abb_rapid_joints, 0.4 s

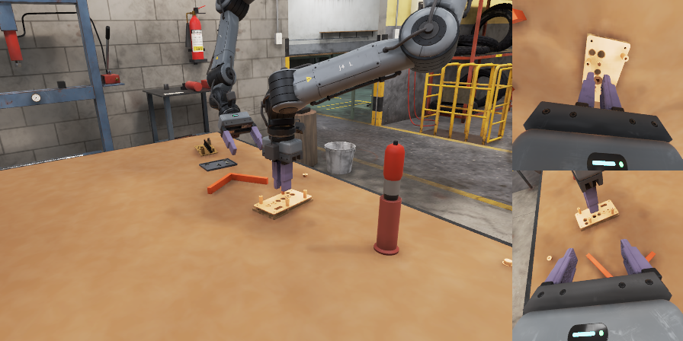R joints 43 55 -106 86 -8 29 -152, 330 -186 113, 5 82 -57, 100 -6 0, 80. L joints 22 8 -59 71 -60 -63 126, 336 4 55, 0 0 -100, -21 98 0, 15. Torso joints 616. Base. Camera 819 714 400, -47 -82 -33, -86 51 -4
T_ROB_R: MoveAbsJ [43.3,55.1,-105.9,86.1,-7.5,28.5,-151.8], vmax, fine, tool0;
T_ROB_R: g_MoveTo 80.0;
T_ROB_L: MoveAbsJ [22.5,8.3,-59.3,70.8,-60.4,-62.9,125.9], vmax, fine, tool0;
T_ROB_L: g_MoveTo 15.4;
Set_torso [615.5];
Set_base [0.0,0.0,0.0];

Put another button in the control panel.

T_ROB_L: MoveAbsJ [22.8,8.3,-60.5,69.5,-58.1,-61.7,124.5], vmax, fine, tool0;
T_ROB_L: g_MoveTo 12.8;
Set_base [0.1,0.0,0.0];
